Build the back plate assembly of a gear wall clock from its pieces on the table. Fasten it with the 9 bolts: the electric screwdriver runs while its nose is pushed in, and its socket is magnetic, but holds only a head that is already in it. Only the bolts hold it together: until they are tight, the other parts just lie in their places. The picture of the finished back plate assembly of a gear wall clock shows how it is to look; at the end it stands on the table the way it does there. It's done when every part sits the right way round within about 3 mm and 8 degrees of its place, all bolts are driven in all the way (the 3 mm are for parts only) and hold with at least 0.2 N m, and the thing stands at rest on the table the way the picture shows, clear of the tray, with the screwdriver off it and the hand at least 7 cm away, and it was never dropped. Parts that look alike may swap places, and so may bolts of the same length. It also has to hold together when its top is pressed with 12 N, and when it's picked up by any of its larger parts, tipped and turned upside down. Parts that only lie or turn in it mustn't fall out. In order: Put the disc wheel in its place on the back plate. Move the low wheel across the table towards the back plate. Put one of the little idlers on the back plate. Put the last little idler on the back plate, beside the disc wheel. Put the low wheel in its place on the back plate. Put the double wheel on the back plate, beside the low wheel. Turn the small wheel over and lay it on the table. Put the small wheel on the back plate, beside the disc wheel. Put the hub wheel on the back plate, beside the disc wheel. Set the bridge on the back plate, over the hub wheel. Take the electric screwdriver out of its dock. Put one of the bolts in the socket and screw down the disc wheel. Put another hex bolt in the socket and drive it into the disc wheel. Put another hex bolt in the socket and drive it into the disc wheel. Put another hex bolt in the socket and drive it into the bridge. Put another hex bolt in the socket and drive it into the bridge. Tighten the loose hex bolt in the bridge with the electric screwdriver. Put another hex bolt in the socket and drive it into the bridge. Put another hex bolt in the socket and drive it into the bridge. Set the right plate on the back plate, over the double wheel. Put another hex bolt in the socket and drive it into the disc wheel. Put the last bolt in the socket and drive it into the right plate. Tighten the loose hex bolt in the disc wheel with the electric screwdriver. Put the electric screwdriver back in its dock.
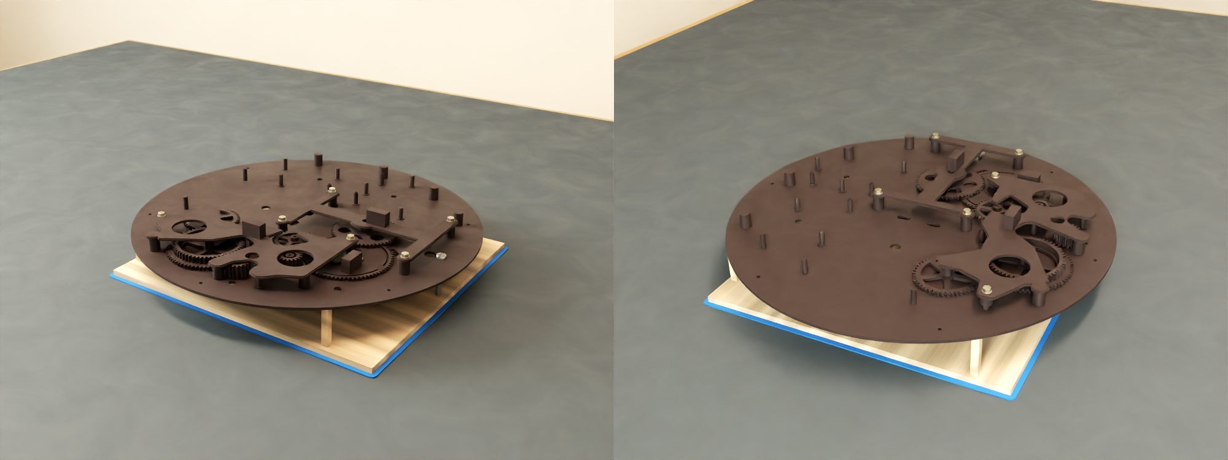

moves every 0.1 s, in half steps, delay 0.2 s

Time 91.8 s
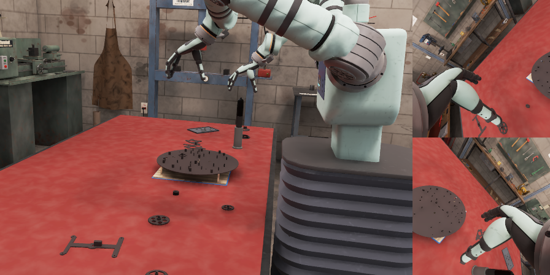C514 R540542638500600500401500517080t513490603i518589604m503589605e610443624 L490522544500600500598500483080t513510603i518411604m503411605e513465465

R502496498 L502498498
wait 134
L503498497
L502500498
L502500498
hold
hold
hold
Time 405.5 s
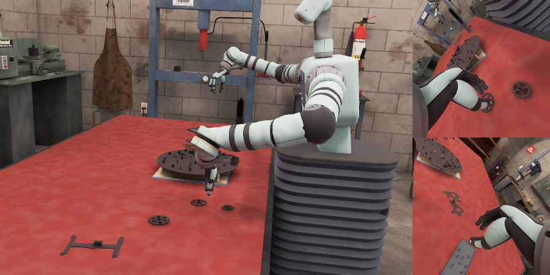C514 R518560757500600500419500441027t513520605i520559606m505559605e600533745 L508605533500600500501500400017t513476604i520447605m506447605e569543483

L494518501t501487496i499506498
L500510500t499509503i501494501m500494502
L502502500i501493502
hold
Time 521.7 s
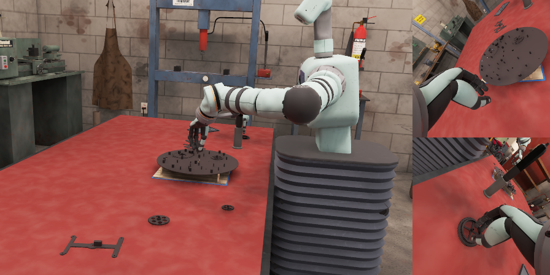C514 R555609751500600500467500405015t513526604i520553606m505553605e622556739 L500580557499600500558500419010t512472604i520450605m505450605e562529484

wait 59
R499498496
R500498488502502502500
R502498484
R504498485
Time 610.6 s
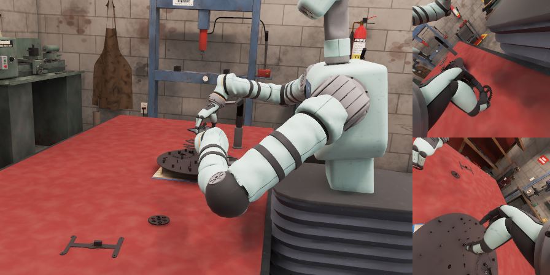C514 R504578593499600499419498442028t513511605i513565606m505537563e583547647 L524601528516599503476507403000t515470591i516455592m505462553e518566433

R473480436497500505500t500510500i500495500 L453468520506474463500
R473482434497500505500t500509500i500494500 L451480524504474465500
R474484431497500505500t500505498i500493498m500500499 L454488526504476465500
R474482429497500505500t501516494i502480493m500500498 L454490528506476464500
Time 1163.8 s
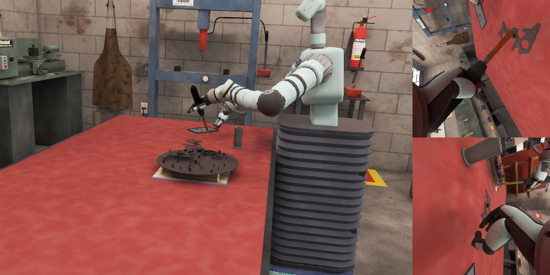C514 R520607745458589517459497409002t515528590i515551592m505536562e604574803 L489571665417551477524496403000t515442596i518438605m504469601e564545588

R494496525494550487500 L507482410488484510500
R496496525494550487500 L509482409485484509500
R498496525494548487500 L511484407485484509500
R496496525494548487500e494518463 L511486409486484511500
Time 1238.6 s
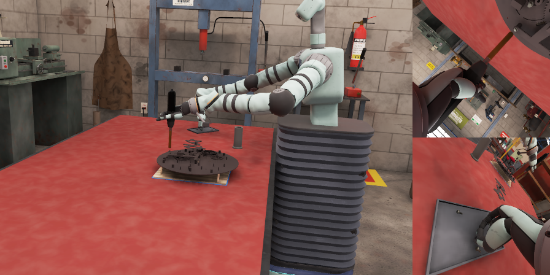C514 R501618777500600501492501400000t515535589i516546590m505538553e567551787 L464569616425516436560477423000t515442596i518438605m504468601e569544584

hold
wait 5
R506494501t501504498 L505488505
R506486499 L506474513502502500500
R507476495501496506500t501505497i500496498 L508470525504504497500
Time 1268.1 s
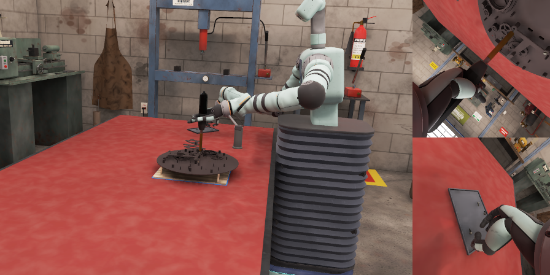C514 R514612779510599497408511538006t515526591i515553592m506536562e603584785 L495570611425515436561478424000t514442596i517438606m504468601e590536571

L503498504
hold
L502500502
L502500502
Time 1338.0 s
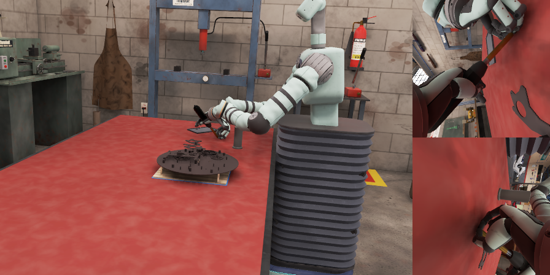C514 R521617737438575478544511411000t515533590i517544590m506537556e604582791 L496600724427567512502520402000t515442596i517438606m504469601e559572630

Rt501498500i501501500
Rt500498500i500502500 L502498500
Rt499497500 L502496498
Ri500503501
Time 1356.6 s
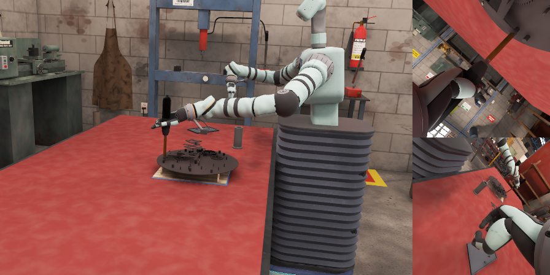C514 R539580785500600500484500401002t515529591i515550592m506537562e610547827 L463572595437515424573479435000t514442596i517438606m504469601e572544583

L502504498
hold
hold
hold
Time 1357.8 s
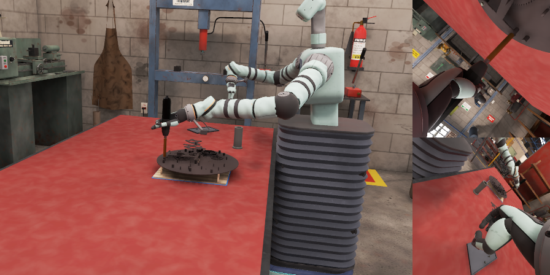C514 R539580785500600500484500401002t515529591i515550592m506537562e609547827 L463573595437516424573479435000t514442596i517438606m504469601e573546583

L502504500t504480484
hold
hold
L502504500
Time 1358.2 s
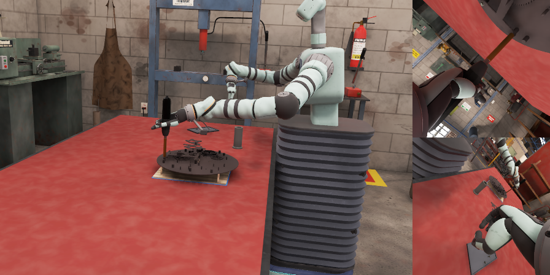C514 R539580785500600500484500401002t515529591i515550592m506537562e609547827 L463573595437516424573479435000t514442596i517438606m504469601e573546583

hold
L502504500
hold
L502504498
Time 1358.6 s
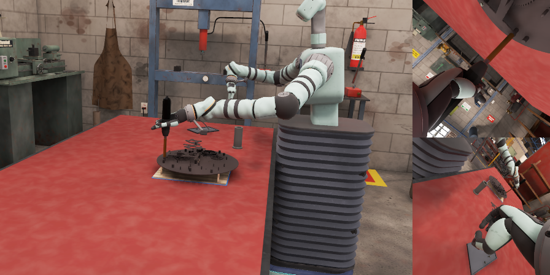C514 R539580785500600500484500401002t515529591i515550592m506537562e609547827 L463573595437516424573479435000t514442596i517438606m504469601e573547583

hold
L502504500
hold
hold
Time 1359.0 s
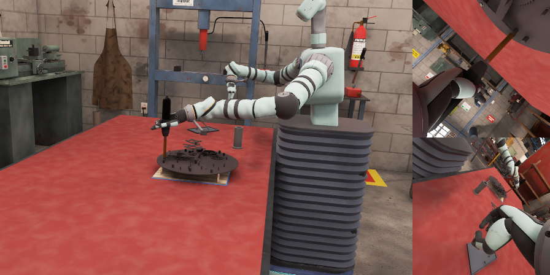C514 R539580785500600500484500401002t515529591i515550592m506537562e609547827 L463573595437516424573479435000t514442596i517438606m504469601e573547583

Lm500504498
hold
hold
L502504500
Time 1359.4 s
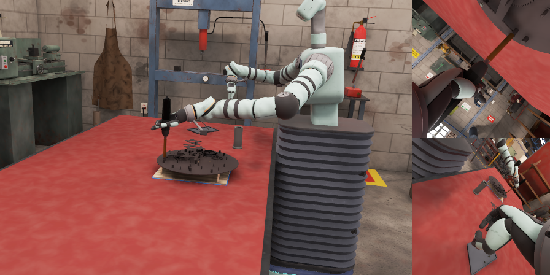C514 R539580785500600500484500401002t515529591i515550592m506537562e609547827 L463573595437516424573479436000t515442596i517438606m504468601e573547583

hold
hold
hold
hold
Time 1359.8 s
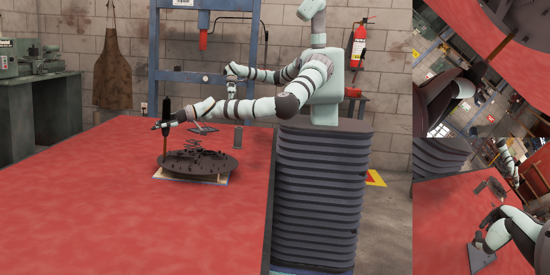C514 R539580785500600500484500401002t515529591i515550592m506537562e609547827 L463573595437516424573479435000t515442596i517438606m504468602e573547583

hold
hold
hold
L502502500
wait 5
L502492500m501505497
L502482500
L502476500
L502470502
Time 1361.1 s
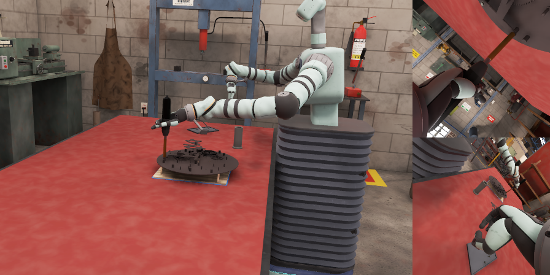C514 R539580785500600500484500401002t515529591i515550592m506537562e609547827 L463572595437515424573478435000t515442596i518438606m504468601e573546583

L504478501
hold
Lm501506496
hold
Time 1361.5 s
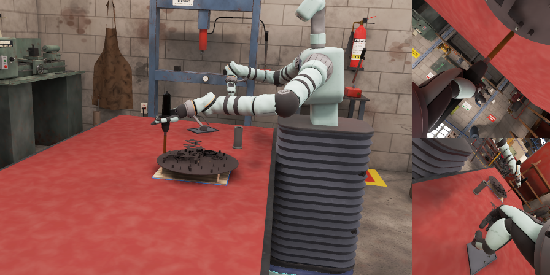C514 R539580785500600500484500401002t515529591i515550592m506537562e610547827 L463569595437515424573478435000t515442596i518438606m504468601e573544582

Lm501505497
hold
hold
hold
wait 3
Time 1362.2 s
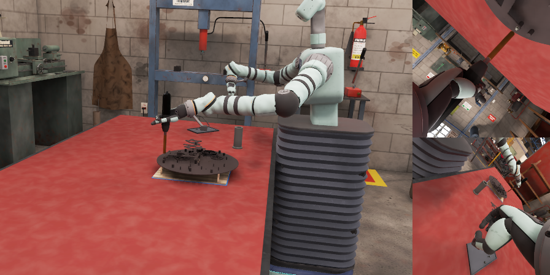C514 R539580785500600500484500401002t515529591i515550592m506537562e610547827 L463569595437515424573478435000t515442596i518438606m504469601e573544582

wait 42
Li499509498
hold
hold
Lm500504498
hold
hold
hold
hold
hold
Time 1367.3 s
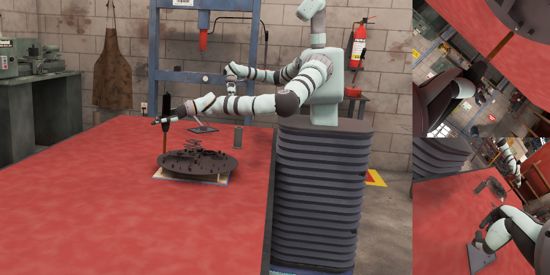C514 R539580785500600500484500401002t515529591i515550592m506537562e610547827 L463569595437515424573478435000t515442596i517438605m504468602e573544582

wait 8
Lm501505497
L504492499i500508499
L502478500
L502460502m501505496
L504444510502504500500t503480483
L508438521500510500500i500509499
L520450549500516500500m500504499
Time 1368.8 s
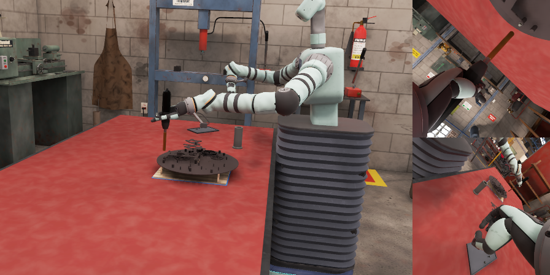C514 R539580785500600500484500401002t515529591i515550592m506537562e610547827 L463564595437515424573478435000t515442596i517438605m504469601e572540580

L535468575502518500500m500503499
L541478586502518500500t503481484e500494498
L539482589502518500500t503481485m501505497
L536482583502518500500
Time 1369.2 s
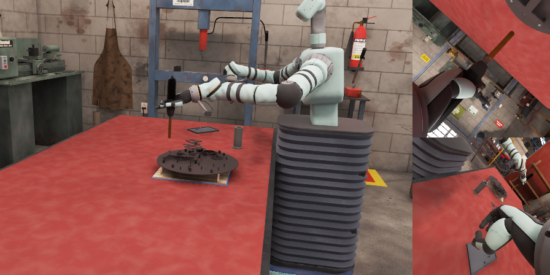C514 R539580785500600500484500401002t515529591i515550592m506537562e610547827 L468555608428515432565479427000t515441595i518438606m504468601e573536579

L535482575500516500500
L535484565500514500500
L534484557502512500500t504480484
L526484548502512500500
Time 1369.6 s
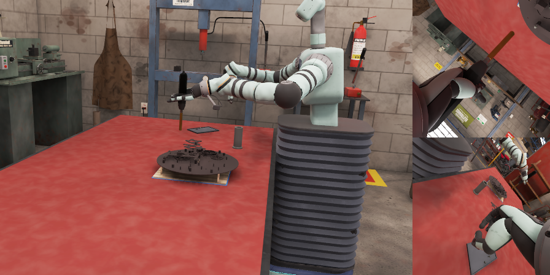C514 R539580785500600500484500401002t515529591i515550592m506537562e610547827 L476552626420515442555479419000t514442596i518438606m504469601e572537579

L521488539502510500500
L515490532502506500500
L512492524500504498500
L509494515500504498500
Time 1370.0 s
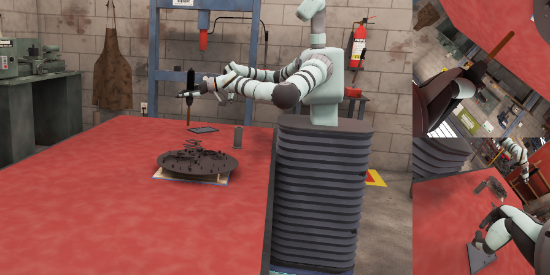C514 R539580785500600500484500401002t515529591i515550592m506537562e610547827 L481549636416515448549479415000t515442596i518438606m504469601e571538581

hold
Lm501505497
hold
hold
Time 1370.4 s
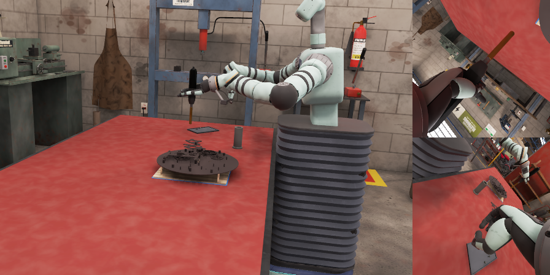C514 R539580785500600500484500401002t515529591i515550592m506537562e610547827 L482549639415515450547479414000t515442596i518438606m504469601e570538581

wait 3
B500503500
B500512500
B500524500
R502494489502500500500 B500535500
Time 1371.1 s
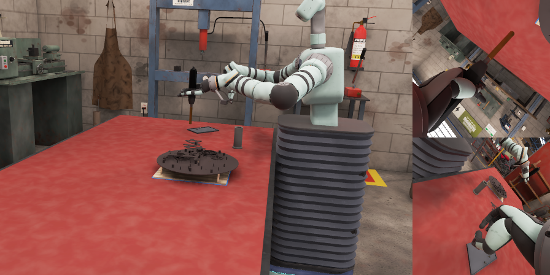C514 R539581784500600499484499401002t515529591i515550592m506537562e609547825 L481549638415515450547478414000t515442596i518438606m504469601e570538579

B500544500
R501494492 B500552500
B500559500
B500562500
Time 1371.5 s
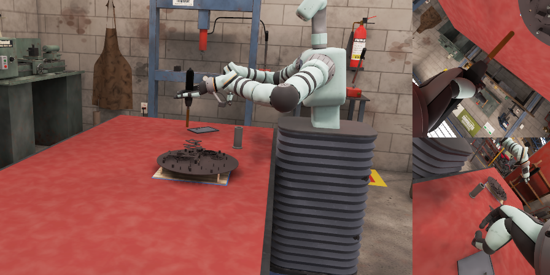C514 R536580764500600500484500401002t515529591i515550592m506537562e606547806 L478549618415515450547479414000t515442596i518438606m504469601e567538560

B500564500
B500564501
Lt503480484 B500561501
B500556500
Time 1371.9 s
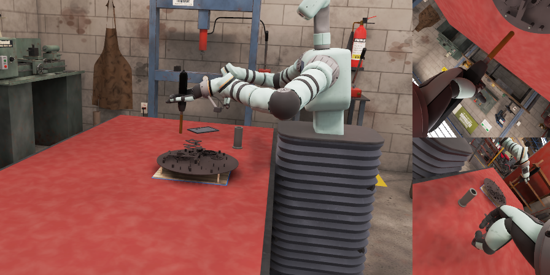C514 R531580736500600500484500401002t515529591i515550592m506537562e601547779 L473549590415515450547479414000t515442596i518438606m504469601e562538533

B500548500
B501540500
B501530500
B500518500
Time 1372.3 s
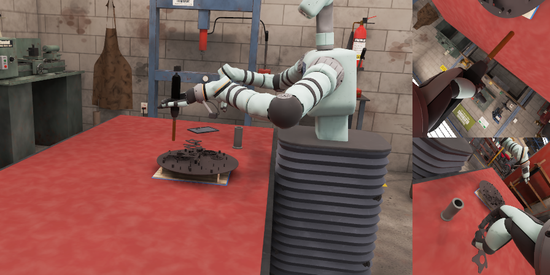C514 R527580714500600501484501401002t515529591i515550592m506537562e598547757 L470549568415516450547479414000t515442596i518438606m504469601e559538511

hold
hold
hold
hold
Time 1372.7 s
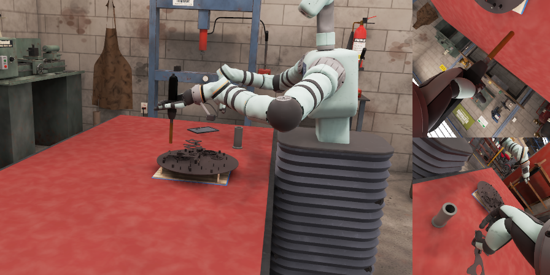C514 R527580710500600500484500401002t515529591i515550592m506537562e597547753 L469549564415515450547479414000t515442596i518438606m504469601e558538507

hold
hold
hold
hold
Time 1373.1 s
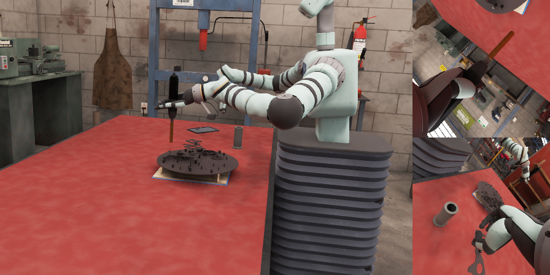C514 R526580710500600500484500401002t515529591i515550592m506537562e597547753 L469549564415515450547479414000t515442596i518438606m504469601e558538507

hold
hold
hold
hold
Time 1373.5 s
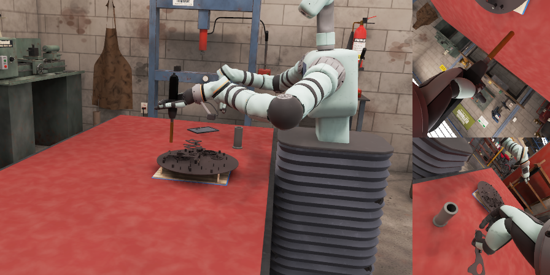C514 R527580710500600500484500401002t515529591i515550592m506537562e597547753 L469549564415515450547479414000t515442596i518438606m504469601e558538507

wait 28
Rt500499502i500502503m500500502
Rt500492508i498512510m499501513 Lt504480484
Rt500477514i501526514m498512530
Rt500468512i502533509m498540539
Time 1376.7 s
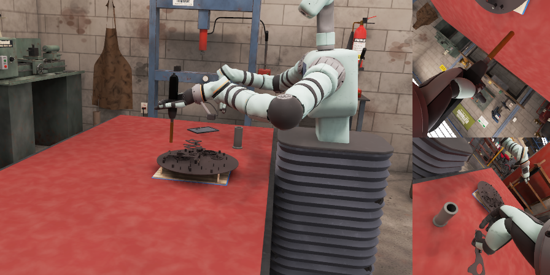C514 R527580710500600500484500401003t515528592i515552594m505537564e597547753 L469549564415515450547479414000t515442596i518438606m504469601e558538507

Rt500471505i504523503m499550529
Rt498482499i505511499m502536511
Rt498491498i504505499m502520501
hold
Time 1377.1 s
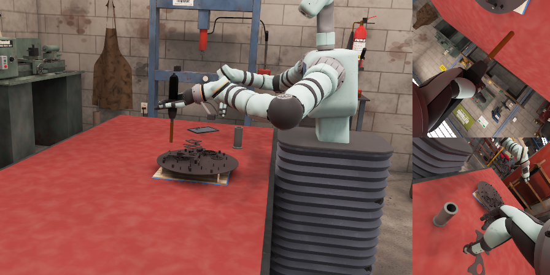C514 R527580710500600500484500401073t515496605i517585605m503577606e597547753 L469549564415515450547479414000t515442596i518438606m504469601e558538507

hold
hold
hold
hold
hold
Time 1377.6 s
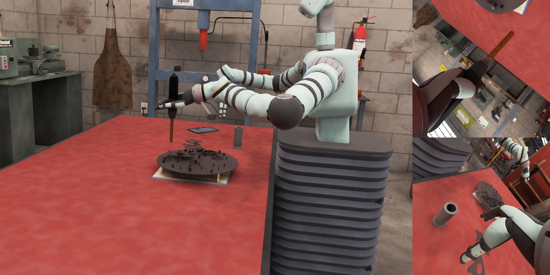C514 R527580710500600500484500401080t513490603i520588605m505589606e597547753 L469549564415515450547479414000t515442596i518438606m504469601e558538507

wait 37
Lt503480484
hold
hold
hold
hold
hold
R495502497t500505501i500494500m500495499 L504484499
R481512493500498500500t500510501i500489500m500489499 L504464499
R466524491500494500500t500513501i500488500m500489500 L504468499
R454532491500492502500t500512500i500489500m500488500 L502494500
R443538489500490502500t499511500i500487500m500488500 L502512500
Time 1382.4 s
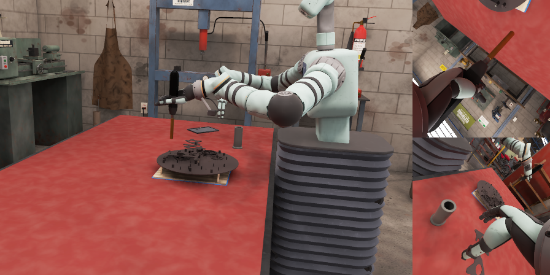C514 R522584709500600500486500401067t513499605i520577605m505580605e592549750 L469545564415515450547479414000t515442596i518438606m504469601e557536506

R439544488500488502500t499512500i500488500m500488500 L504520499
R441546485500486502500t500512500i500489500m500488500 L504516499
R444546483502486502500t500510500i500495500m500493500
R451542484502488502500t500503500i500496500m500495500
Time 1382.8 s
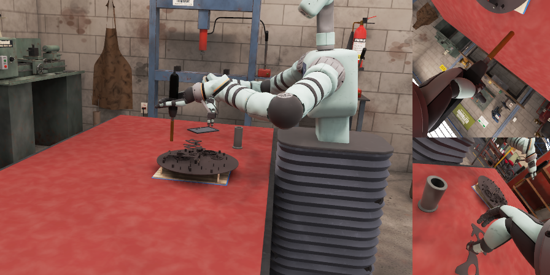C514 R509594707501600499496499400038t512513605i520563605m505565605e578553740 L469549564415515450547479414000t515442596i518438606m504469601e558538506

R458538489500490502500t500503500m500497500
R466532493500492502500i500497500
R475530496503494504500t501511498i499494499m500494499
R486528498t500501500i500501500m500499500
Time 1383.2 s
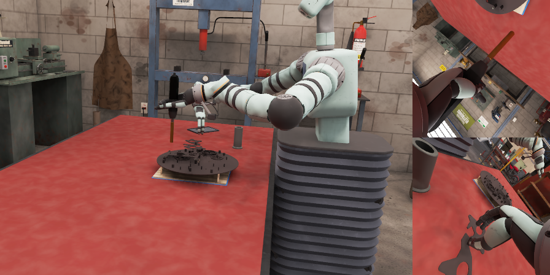C514 R499603704501600499504499400029t513518605i520559605m505560605e567554729 L469549564415515450547479414000t515442596i518438606m504469601e558538506

R494524499t500499500i500502500
R500516500
hold
R504498501500500500500
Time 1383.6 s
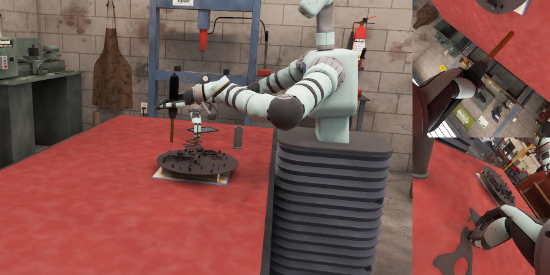C514 R496609704500600500505500400026t513520604i520559605m505558605e564555725 L469549564415515450547479414000t515442596i518438606m504469601e558538506

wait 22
R502498500
R500504500
R498512498 Lt504480484
R498514498
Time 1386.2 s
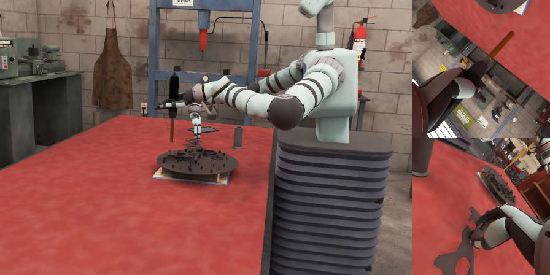C514 R496610704500600500505500400027t513519604i520559605m505559605e563555724 L469549564415515450547479414000t515442596i518438606m504469601e558538506

R500514498500502500500
R502510500
R504506499
R504502499
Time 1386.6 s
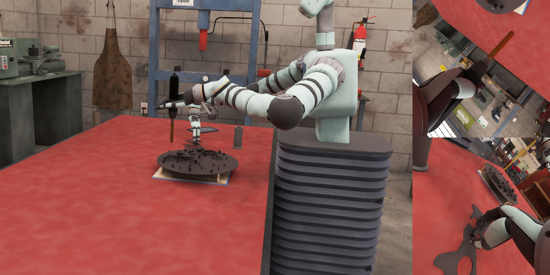C514 R495614703500600500505500400027t513519604i520559605m505559605e562556722 L469549564415515450547479414000t515442596i518438606m504469601e558538506

hold
hold
Rt500503500i500497500m500497500
Rt500505500i500496500m500495500
Rt500505500i500496500
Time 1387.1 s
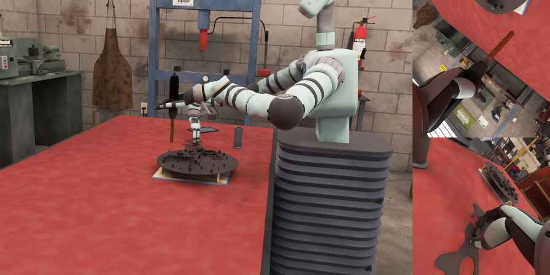C514 R495614703500600500504500400026t513520604i520559605m505558605e562556721 L469549564415515450547479414000t515442596i518438606m504469601e558538506

Rt500505500i500496500m500495500
Rt500504500i500496500
Rt500502500i500499500m500499500
Rm500499500
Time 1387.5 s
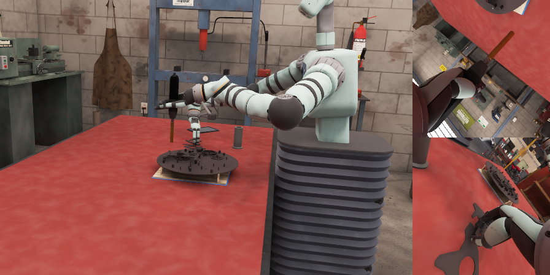C514 R495614703500600500504500400015t513525605i520553605m505552605e562556721 L469549564415515450547479414000t515442596i518438606m504469601e558538506

Rt500503500i500499500
hold
Rt500503499m500498499
Rt500503499i500498500
Rt500503499
R502494502
R502494502500500502500i500498499
Rm500499500
hold
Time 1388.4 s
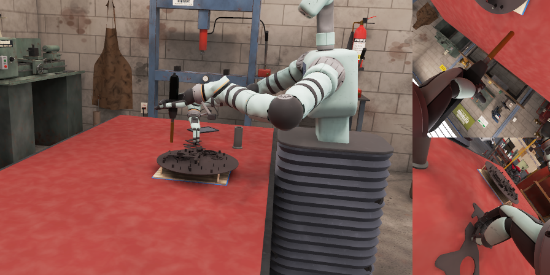C514 R495614703500600500505500400013t513526605i520553606m505551605e562556722 L469549564415515450547479414000t515442596i518438606m504469601e558538506

hold
hold
hold
hold
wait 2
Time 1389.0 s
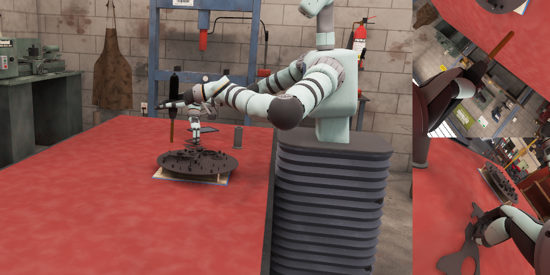C514 R495614703499600500504500400013t512526605i520553605m505550605e562556722 L469549564415515450547479414000t515442596i518438606m504469601e558538506

R504494499t501503499
R504486499
R502478500
R502476502
R504476501
